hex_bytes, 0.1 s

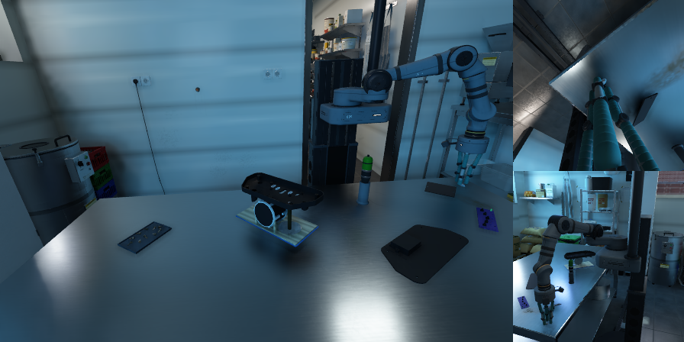R 888 491 998, 0 100 0, 16 0 -99, 22. Base. Camera 512, -2 37 93, 100 5 0

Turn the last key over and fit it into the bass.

80580880D80D8057F1D49800800800
